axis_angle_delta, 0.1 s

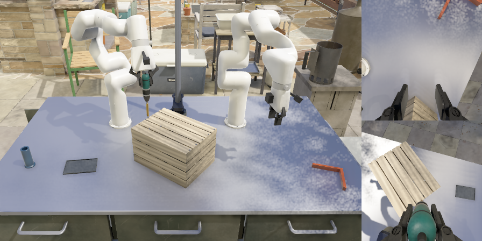R 307 -142 379, 41 12 -90, 29 -96 0, 34. L 401 431 249, 0 0 -100, 98 17 0, 50. Camera 1581 5 976, -85 1 -53, 1 100 0

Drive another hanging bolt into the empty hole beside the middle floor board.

right position: 0.2 0.1 1.2; rotation: 0.31 -0.95 -0.02 0.1; gripper: 0.0
